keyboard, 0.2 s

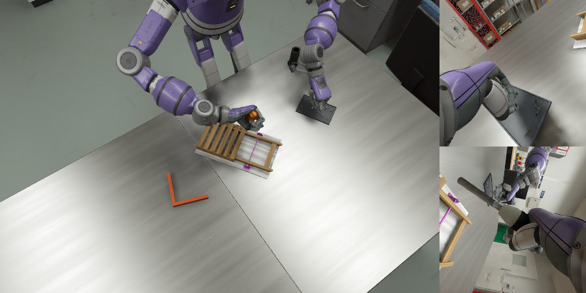R 124 935 533, 72 38 -59, 67 -15 72, 0, tips 35 63 103, 20 37 70, 6 36 69, -9 32 64. L 359 1070 716, 2 99 -13, -44 12 89, 0, tips 18 -41 105, 19 -54 107, 6 -45 63, -10 -44 55. Base. Camera 1100, -3 89 45, 100 3 0

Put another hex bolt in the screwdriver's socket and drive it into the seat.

R> d3 r17 w3 k1 l4 L> a8 r23 s5 k1 j4
